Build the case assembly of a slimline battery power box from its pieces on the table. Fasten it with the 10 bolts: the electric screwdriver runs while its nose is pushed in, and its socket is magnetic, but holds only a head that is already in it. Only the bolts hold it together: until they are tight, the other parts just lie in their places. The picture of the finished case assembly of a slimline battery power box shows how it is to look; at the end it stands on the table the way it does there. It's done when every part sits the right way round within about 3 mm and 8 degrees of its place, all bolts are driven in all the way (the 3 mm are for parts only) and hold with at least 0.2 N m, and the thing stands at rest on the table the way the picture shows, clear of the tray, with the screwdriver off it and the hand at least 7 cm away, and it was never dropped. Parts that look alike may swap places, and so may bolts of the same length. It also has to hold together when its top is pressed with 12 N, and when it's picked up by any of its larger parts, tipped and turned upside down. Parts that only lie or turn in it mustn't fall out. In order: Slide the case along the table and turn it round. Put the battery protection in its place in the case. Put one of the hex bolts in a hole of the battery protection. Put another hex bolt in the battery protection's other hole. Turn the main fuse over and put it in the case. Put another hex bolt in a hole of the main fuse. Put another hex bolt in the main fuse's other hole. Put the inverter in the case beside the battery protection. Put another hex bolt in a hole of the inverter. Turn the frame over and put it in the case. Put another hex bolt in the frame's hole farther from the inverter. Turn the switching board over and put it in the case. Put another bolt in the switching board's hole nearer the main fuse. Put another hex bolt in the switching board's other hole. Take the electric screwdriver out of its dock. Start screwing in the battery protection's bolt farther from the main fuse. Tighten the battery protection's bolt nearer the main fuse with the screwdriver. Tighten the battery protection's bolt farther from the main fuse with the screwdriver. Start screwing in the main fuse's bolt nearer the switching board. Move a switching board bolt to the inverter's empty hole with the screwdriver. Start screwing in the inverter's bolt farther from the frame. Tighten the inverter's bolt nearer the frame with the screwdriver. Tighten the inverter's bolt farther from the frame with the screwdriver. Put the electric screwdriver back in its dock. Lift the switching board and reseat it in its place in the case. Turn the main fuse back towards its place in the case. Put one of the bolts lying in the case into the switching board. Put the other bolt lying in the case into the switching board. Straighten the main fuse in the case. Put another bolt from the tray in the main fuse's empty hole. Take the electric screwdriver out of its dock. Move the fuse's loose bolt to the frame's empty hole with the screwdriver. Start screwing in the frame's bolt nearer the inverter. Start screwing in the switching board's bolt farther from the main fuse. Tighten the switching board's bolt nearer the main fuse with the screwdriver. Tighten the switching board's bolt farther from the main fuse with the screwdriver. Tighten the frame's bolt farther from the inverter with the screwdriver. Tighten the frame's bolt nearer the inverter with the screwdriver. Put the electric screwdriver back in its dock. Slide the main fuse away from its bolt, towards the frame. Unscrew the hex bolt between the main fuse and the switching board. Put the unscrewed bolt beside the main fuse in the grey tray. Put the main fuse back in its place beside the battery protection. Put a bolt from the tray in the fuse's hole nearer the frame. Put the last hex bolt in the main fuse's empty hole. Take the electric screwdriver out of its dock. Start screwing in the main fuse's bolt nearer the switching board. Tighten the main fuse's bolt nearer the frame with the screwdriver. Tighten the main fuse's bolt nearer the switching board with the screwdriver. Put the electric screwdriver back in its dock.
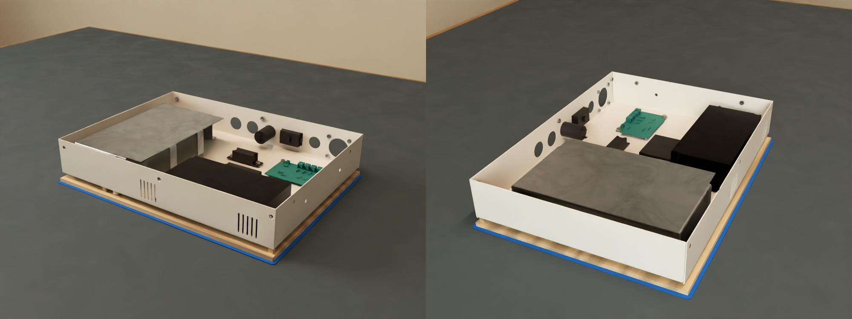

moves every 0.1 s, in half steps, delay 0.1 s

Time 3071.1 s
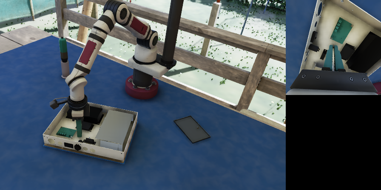C536 R456689437499600501485499599005

hold
hold
hold
hold
hold
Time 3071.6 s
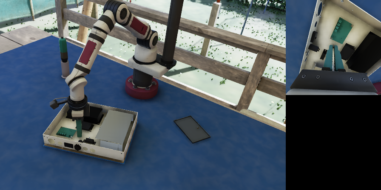C536 R456689437499600501485499599005

hold
hold
hold
hold
hold
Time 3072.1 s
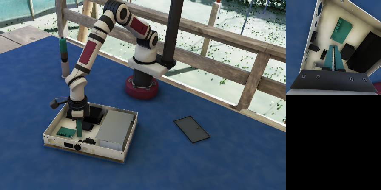C536 R456689437499600501485499599005

hold
hold
hold
hold
hold
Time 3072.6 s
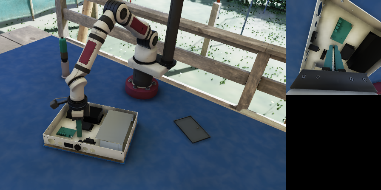C536 R456689437499600501485499599005

hold
hold
hold
hold
hold
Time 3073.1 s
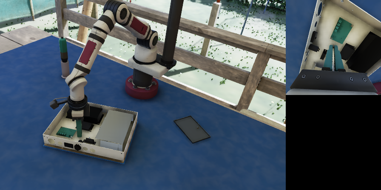C536 R456689437499600501485499599005

hold
hold
hold
hold
hold
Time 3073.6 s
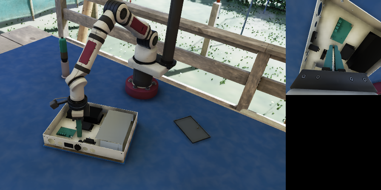C536 R456689437499600501485499599005

hold
hold
hold
hold
hold
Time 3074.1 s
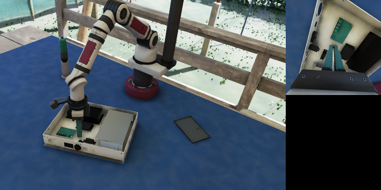C536 R456689437499600501485499599005

hold
hold
hold
hold
hold
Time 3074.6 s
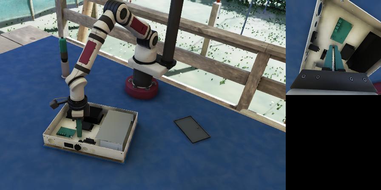C536 R456689437499600501485499599005

hold
hold
hold
hold
hold
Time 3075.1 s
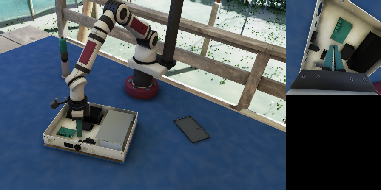C536 R456689437499600501485499599005

hold
R500500500
R500502500500500500515
R500502500500500500507
hold
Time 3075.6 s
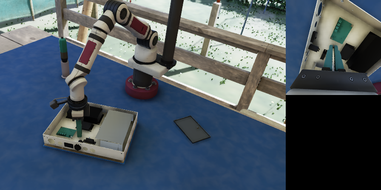C536 R456689437499600501485499599009

hold
R500500500500500500496
hold
hold
R500500500500500500497
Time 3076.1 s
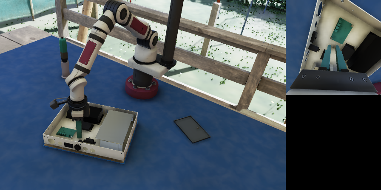C536 R456690437499600501485499599015

hold
hold
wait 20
R500500500500514500500
R500500500500536500500
R500500500500562500500
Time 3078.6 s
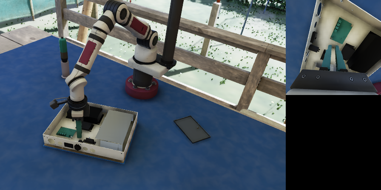C536 R456690437499600501489499599012

R500500500500586500500
R500500500501598498500
R500500500501600498500
R500500500500602500500
R502500501502602501500
